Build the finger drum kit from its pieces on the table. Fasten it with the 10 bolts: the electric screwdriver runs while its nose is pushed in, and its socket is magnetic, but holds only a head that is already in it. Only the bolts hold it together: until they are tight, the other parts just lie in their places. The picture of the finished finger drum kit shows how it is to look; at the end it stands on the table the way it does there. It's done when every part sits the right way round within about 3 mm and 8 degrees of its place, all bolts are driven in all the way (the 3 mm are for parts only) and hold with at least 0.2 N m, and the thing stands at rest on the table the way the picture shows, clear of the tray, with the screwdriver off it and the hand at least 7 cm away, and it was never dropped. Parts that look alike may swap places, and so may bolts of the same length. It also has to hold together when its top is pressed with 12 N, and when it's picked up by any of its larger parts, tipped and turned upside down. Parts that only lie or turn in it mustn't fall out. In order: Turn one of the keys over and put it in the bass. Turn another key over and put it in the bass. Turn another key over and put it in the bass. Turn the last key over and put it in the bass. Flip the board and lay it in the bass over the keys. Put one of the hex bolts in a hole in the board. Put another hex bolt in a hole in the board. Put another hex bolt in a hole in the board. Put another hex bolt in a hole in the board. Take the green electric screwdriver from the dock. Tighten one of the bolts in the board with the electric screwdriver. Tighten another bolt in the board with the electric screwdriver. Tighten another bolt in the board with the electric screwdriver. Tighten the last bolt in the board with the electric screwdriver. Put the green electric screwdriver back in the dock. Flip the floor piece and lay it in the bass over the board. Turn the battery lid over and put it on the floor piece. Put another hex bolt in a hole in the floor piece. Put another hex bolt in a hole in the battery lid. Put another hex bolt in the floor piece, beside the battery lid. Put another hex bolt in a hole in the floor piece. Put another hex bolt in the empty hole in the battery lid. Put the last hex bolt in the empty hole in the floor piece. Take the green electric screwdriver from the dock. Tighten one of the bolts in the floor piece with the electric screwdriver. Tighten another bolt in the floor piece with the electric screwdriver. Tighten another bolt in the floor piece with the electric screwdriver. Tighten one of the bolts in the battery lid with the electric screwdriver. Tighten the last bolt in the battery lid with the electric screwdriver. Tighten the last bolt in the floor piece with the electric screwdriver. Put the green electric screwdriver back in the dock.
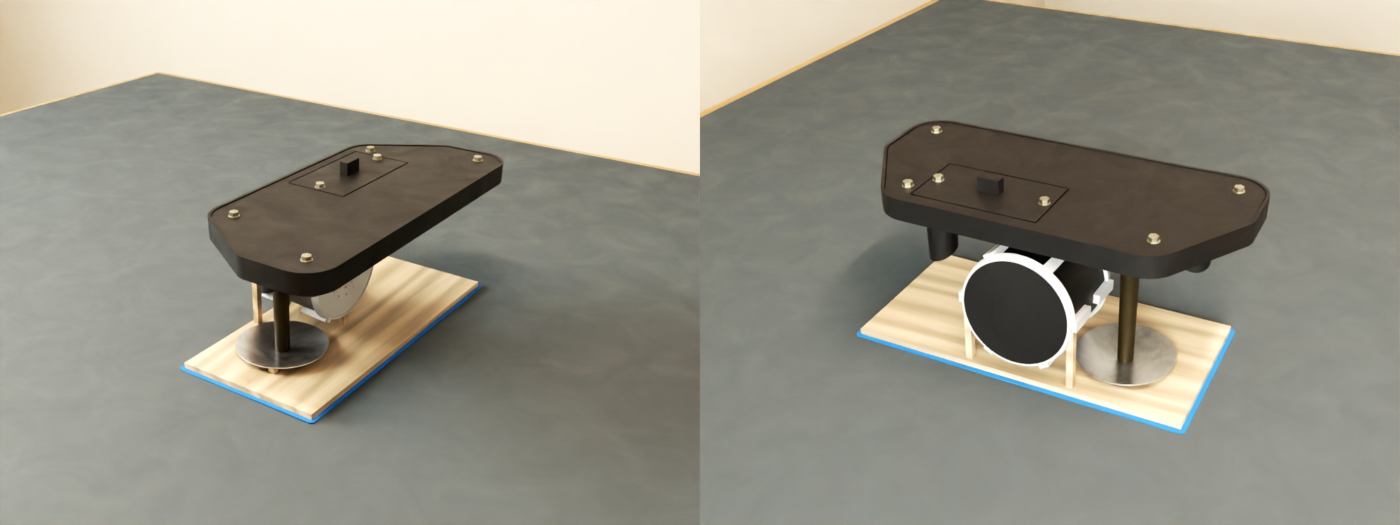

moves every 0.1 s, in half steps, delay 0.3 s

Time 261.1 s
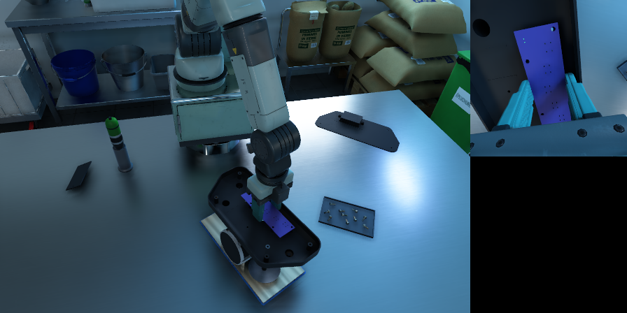C544 R524662365501600503581497558046e495536401

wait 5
R498498501
hold
R500498500
hold
hold
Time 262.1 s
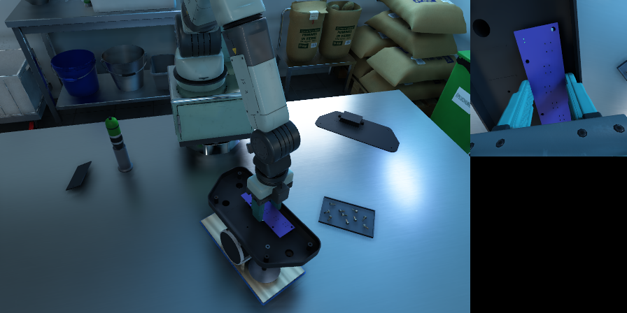C544 R524662365501600503581497558046e495536401

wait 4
R502500499
hold
R502502499
R500504500
R500504500
R500504500
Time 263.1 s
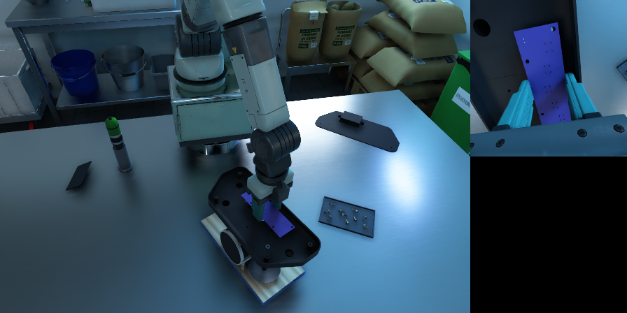C544 R524662365501600503581497558046e495536401

R499504498
R499504498
hold
hold
hold
